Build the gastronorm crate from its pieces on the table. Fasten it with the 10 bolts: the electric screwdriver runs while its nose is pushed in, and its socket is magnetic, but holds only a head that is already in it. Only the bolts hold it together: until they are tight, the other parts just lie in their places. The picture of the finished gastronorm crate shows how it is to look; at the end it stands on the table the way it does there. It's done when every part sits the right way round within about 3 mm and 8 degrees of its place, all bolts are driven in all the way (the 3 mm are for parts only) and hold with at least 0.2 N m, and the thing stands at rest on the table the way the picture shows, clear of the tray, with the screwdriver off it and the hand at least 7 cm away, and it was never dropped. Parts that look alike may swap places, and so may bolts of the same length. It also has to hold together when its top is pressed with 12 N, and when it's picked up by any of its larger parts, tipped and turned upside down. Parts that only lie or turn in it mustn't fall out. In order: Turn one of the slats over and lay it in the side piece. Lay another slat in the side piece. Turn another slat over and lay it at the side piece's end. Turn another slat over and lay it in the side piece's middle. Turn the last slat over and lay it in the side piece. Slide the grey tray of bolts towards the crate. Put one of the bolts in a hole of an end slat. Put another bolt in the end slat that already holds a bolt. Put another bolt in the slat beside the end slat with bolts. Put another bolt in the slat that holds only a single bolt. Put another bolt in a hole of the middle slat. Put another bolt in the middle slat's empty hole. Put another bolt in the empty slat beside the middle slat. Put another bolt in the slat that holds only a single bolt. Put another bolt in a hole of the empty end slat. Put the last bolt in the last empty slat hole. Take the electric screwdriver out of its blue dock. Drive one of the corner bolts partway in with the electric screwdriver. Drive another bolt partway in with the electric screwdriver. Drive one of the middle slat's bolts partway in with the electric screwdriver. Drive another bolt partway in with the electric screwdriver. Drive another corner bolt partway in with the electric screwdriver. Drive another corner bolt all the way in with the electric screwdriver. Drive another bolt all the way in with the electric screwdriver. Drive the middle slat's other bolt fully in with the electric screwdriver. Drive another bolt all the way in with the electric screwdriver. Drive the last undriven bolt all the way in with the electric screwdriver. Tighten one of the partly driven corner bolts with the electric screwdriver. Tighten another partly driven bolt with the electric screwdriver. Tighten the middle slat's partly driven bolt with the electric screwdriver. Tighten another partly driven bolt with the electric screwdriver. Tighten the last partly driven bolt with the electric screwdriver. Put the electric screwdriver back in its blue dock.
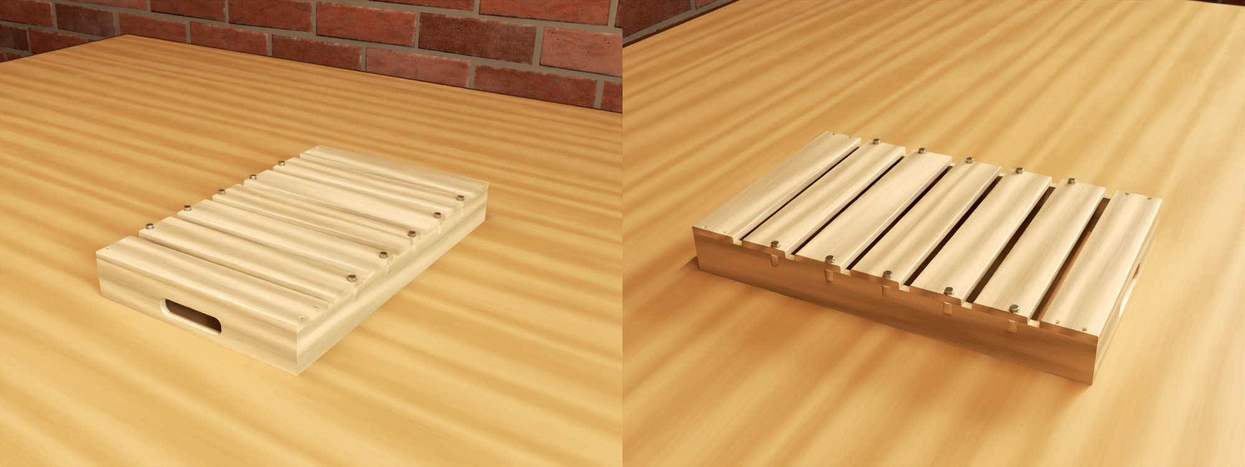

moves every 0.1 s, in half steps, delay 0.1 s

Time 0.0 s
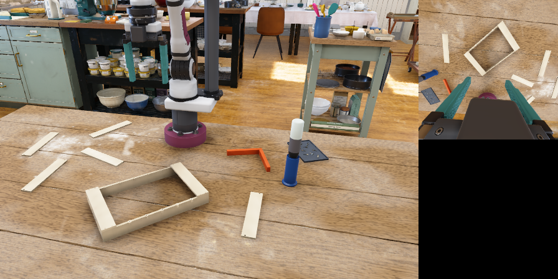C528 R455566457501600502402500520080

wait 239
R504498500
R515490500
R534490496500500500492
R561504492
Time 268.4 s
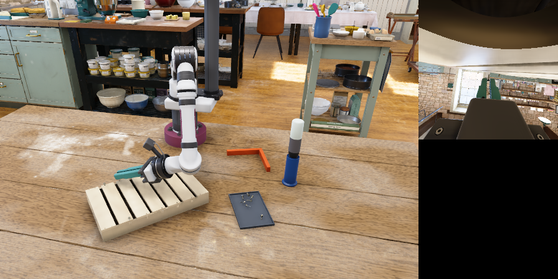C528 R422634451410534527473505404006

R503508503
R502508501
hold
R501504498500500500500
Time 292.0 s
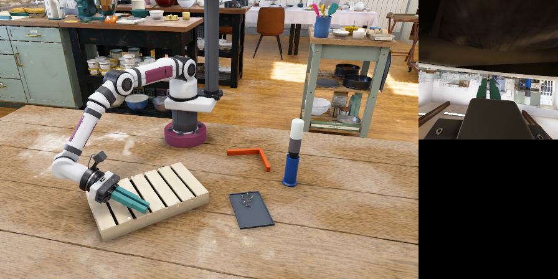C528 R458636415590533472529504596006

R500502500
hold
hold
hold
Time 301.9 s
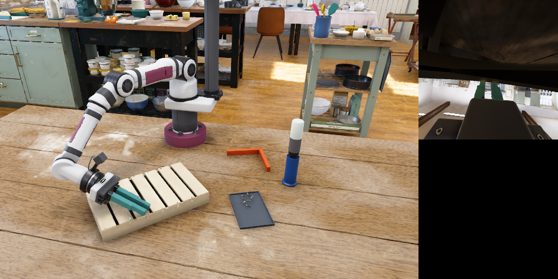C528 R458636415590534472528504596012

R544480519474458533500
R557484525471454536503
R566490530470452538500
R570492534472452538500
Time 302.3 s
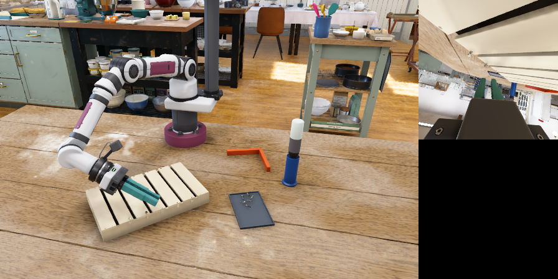C528 R467632419586549488501523597012

R572494535473452537500
R574498536473452537495
R576500536473454537500
R576504536472454538500
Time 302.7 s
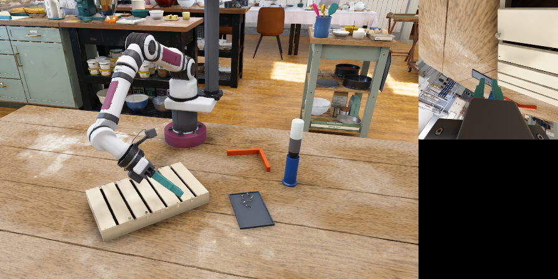C528 R481633428572570502462537585015

R576506536473454537500
R576506536473454537500
R576508536473454537500
R577512534473454537500
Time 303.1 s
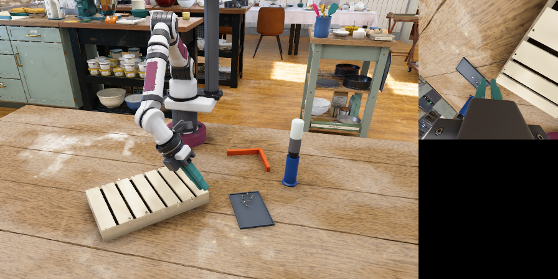C528 R496635436549587505428537559010

R573516533473454537500
R571518532471454536500
R566522530472454534500
R559526530473456535500
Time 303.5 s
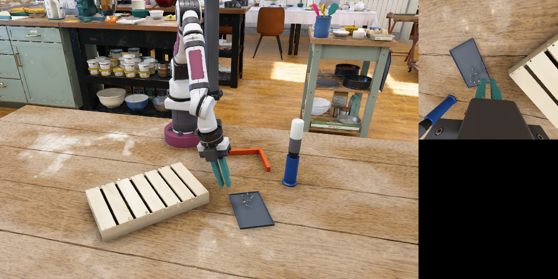C528 R509640443523597498406522525010

R547528523478462530500
R535530516482470523500
R520528508488482515500
R511524504493492506500
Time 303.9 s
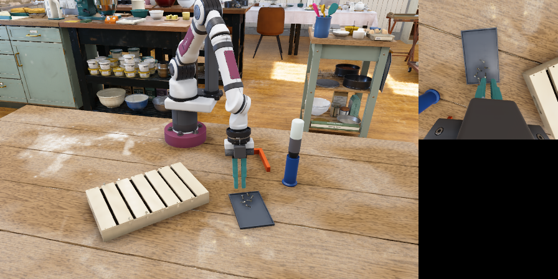C528 R518646447503599485400502495010

R504518501
R500514500500498500500
hold
R500502500500500500500
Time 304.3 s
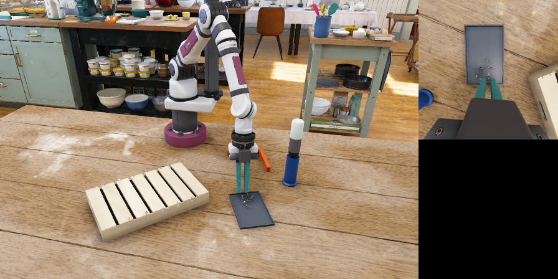C528 R519650447501598482400499491010

R500500500
hold
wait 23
R500508500
R500516500
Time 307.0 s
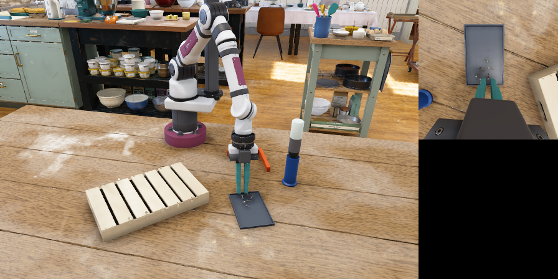C528 R519650447501598482400499491010

R500516500
R500512500
hold
hold
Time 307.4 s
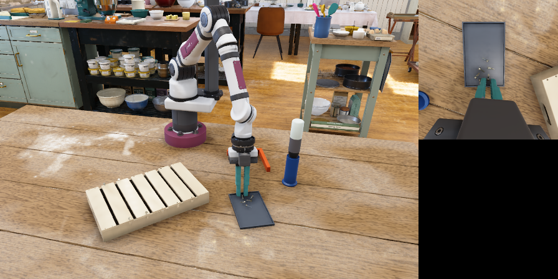C528 R519653447500598483400499491010

hold
hold
hold
hold
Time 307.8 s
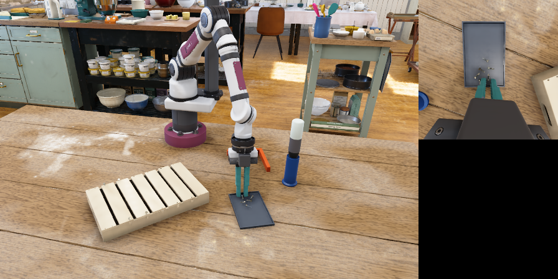C528 R519653447501598482400499491010

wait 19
R500500500500500500503
hold
R500500500500500500490
hold
hold
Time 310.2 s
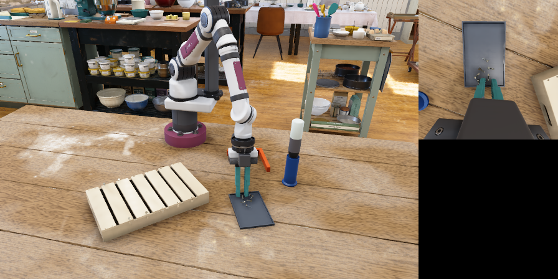C528 R519653447501598482400499491013

hold
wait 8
R500496500
R500484500
R494468500504498501500
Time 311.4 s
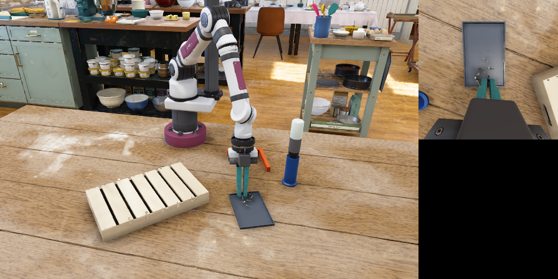C528 R519653447501598482400499491006

R475452503516492508500
R454446508528486515500
R431446512538482519500
R411452512541482522500
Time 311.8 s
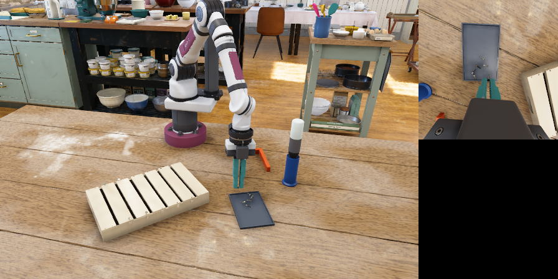C528 R514644448497600492401496486006

R399462516542482523500
R394468518542480523500
R392474518541480522500
R390480517540480524500
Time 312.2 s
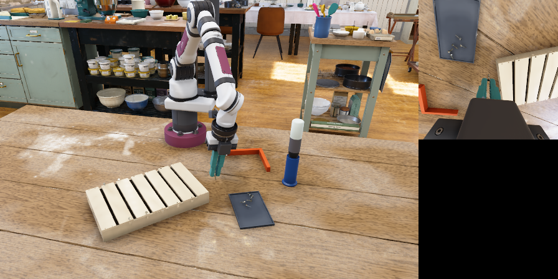C528 R494634452483597519405489470006

R390484517540480524500
R388486516541480522500
R389490514541480522500
R391494515540480524500
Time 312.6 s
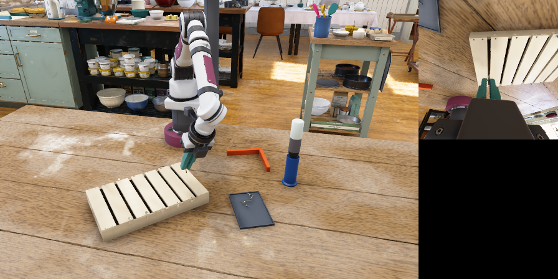C528 R472629455466585541412487453006

R391496515542480525500
R393498516542478525500
R395506515544476524500
R404512514542476523500
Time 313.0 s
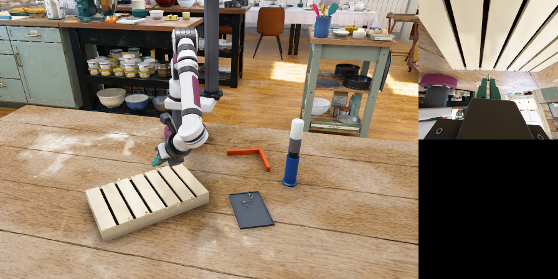C528 R450627457448564557421491439006

R425520511537480521500
R447526509526484517500
R472528506513492510500
R490526503505496504500
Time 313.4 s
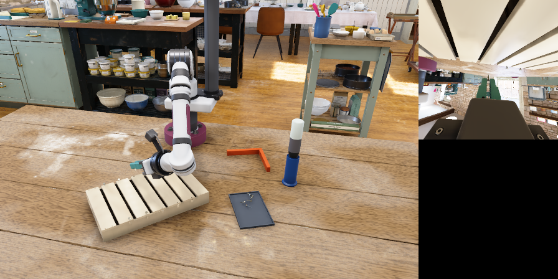C528 R434630459433541563431499427006

R498520499
R500512500
R500506500
hold
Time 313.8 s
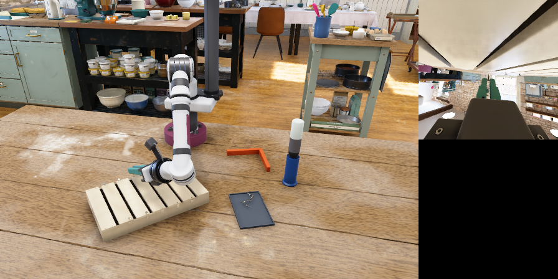C528 R432634460432538562432499426006

hold
hold
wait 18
R500504500
R502508501
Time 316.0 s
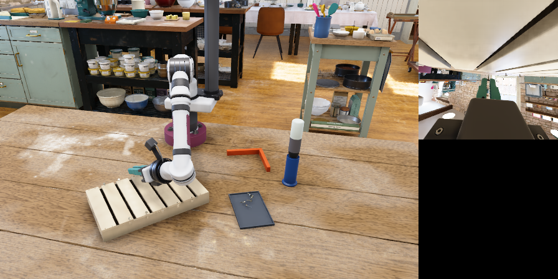C528 R433634460432538562432499426006

R502510501
R502508501
R499506502
hold
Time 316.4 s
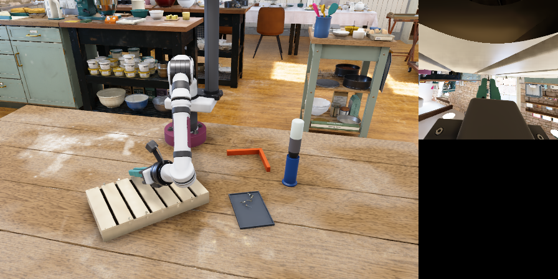C528 R433636460431538562432499426006

hold
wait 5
R501502498
R501506498
R500508500
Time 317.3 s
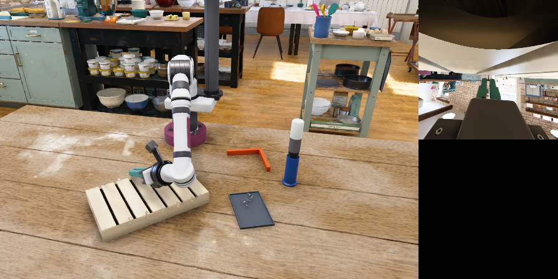C528 R433636460432538562432499426006

R500508500
hold
R501502498
hold
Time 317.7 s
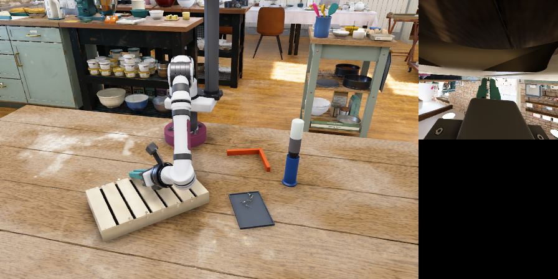C528 R433638460431538562433499426006

R502502501
hold
hold
R500502500
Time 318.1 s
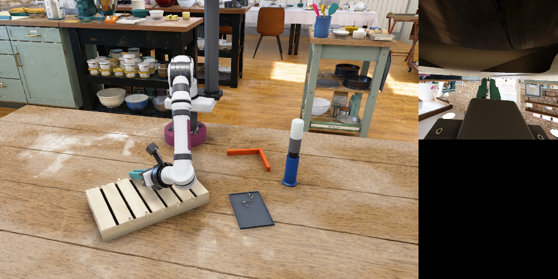C528 R433638460431538562433499426006

hold
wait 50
R500502500500500500514
R500502500500500500506
hold
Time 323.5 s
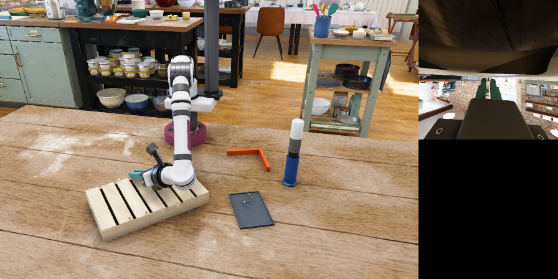C528 R433638460431537562432499426016

hold
hold
hold
R502496501
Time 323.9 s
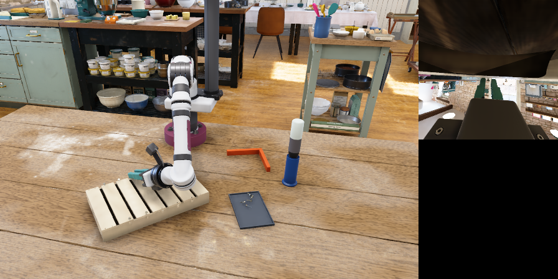C528 R433638460431538562432499426012

R504484500499500497500
R517472496495498491500
R544466487489492479500
R572470481482488469500
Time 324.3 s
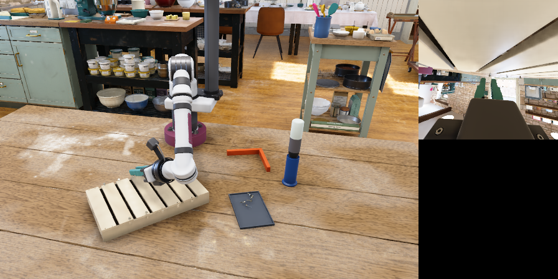C528 R435634459432542560433500425012

R594478475480488464500
R602486469482488465500
R605492468481488467500
R604496470483490467500
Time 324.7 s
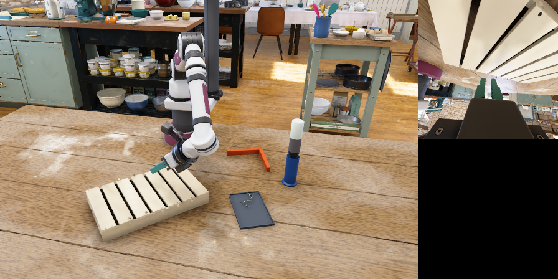C528 R454631453440565547442504419012

R606500471483490467500
R607504469483490467500
R607508469483490467500
R606510466483490467500
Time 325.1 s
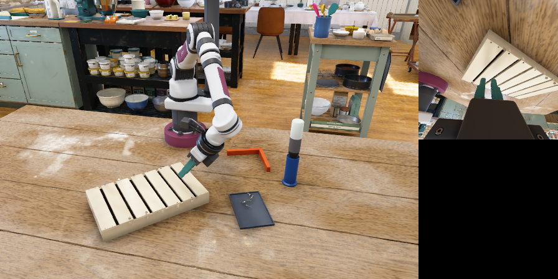C528 R475632447453582533449506414012

R606514466480490469500
R608516467481490467500
R605520468481488467500
R603526467482488465500
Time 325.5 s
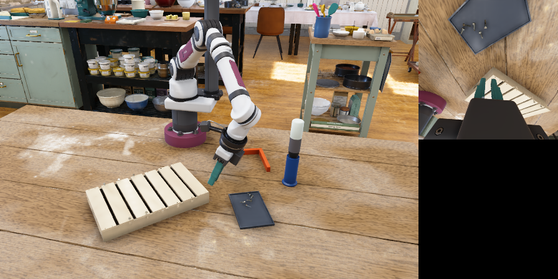C528 R497636440470593519457505410012

R598532470480488464500
R589536475481488467500
R569538482483490472500
R548536487487494478500
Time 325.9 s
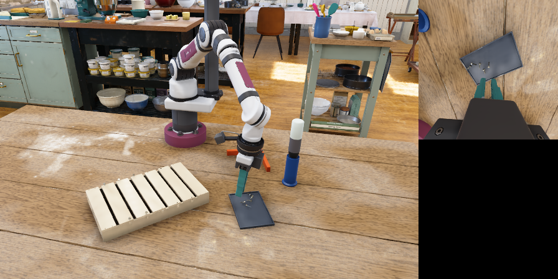C528 R516643434490599505465501406012

R527530491492496486500
R512524496497498492500
R504518500
R500512500
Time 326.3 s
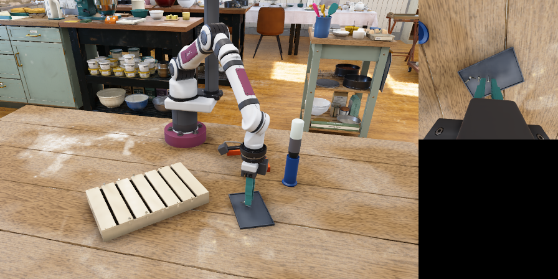C528 R521649432498600501468500405012

R501506498
hold
hold
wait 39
R500508500
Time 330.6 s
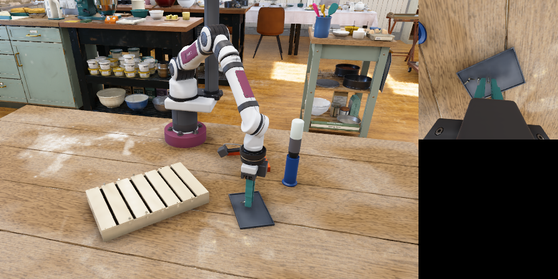C528 R521650432498600500468500405012

R500516500
R500516500
R500510500
R500504500
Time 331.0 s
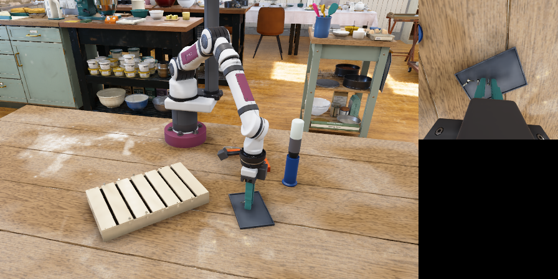C528 R521653432498600500468500405012

R500502500
hold
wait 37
R500500500500500500497
hold
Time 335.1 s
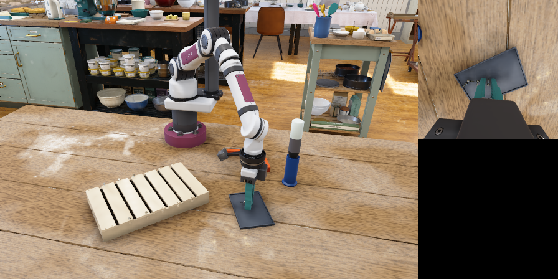C528 R521653432498600500468500405012

R500500500500500500490
hold
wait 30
R500498500
R498488495
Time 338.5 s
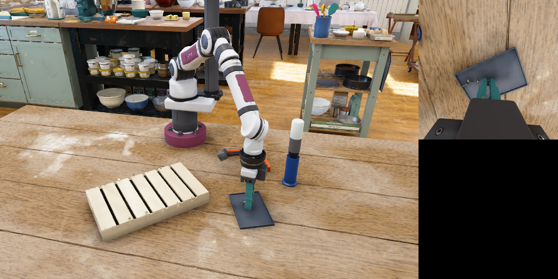C528 R521653432498600500468500405006

R497478486
R497480469
R497492454
R496508462
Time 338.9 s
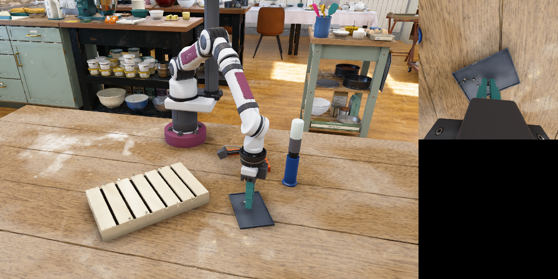C528 R520650428498600501468500405006

R499516480
R500518494
R501514498
hold
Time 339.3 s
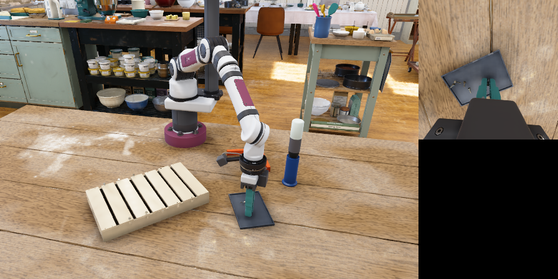C528 R520653424498600500468500405006

hold
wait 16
R500500500500500500514
R500500500500500500506
hold
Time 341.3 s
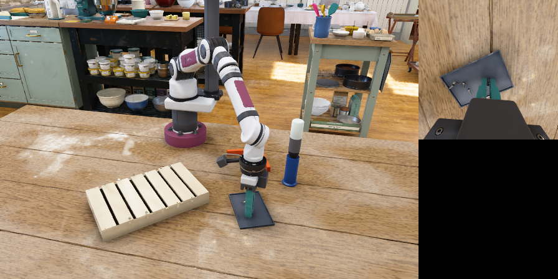C528 R520653424498600500468500405006

hold
hold
R500490500
R498478499499500497500
R493474502495500490500
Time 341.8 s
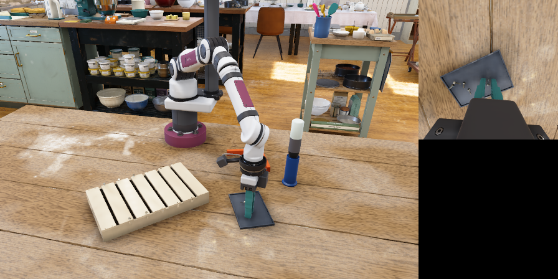C528 R520653424498600500468500405012

R489478506493500480500
R489490506495500481500
R492502503496500488500
R496508500498500495500
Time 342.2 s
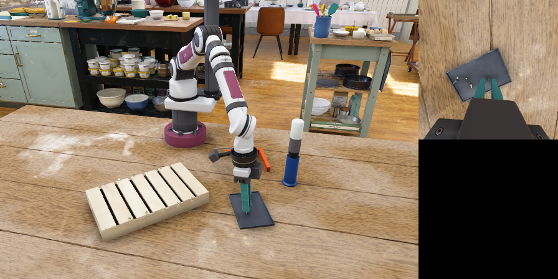C528 R519649425509600496467499405012

R497508501
hold
hold
hold
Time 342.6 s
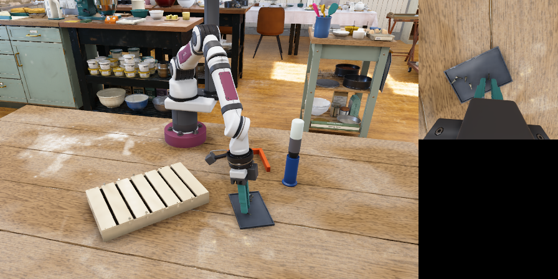C528 R518650425511599495467499405012

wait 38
R500504500
R500512500500504500500
R500518500500506500500
R500516500
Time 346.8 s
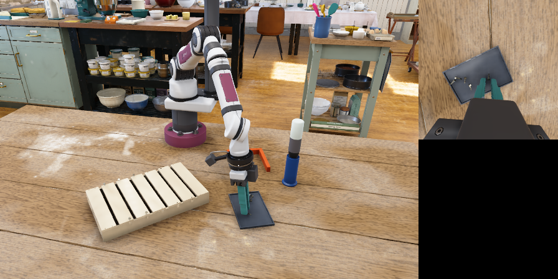C528 R518652425511599495466499406012

R500510500
hold
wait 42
R498502499500500500497
hold
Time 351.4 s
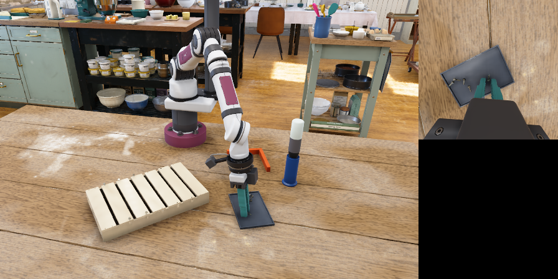C528 R518653425511599495465499406012

hold
hold
R500502500500500500492
hold
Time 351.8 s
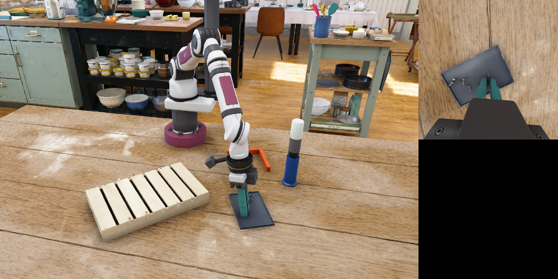C528 R518653425511599495465499406008

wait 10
R500496500
R499482502
R491464501502498507500
R473450498507494526500
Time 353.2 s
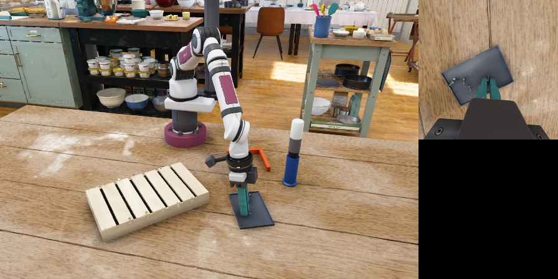C528 R518652425511599495465499406006

R453442494511492543500
R430446492511492554500
R414454490511490558500
R405464490511490560500
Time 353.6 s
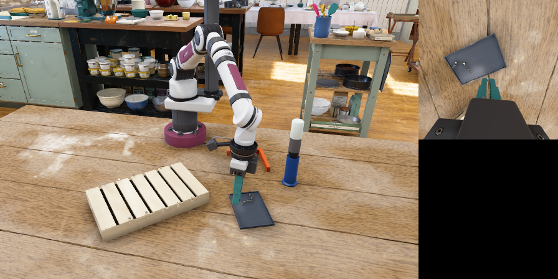C528 R508640424487599501471497404006

R402470492511490560500
R402476493513490561500
R401480495513490561500
R399486495512490563500
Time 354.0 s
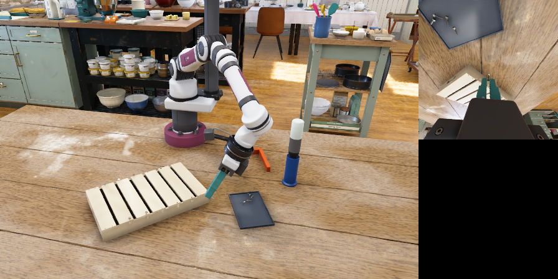C528 R488632422449586506480495402006

R400490493512488563500
R404496492512488563500
R417504493511488558500
R438514495509490549500
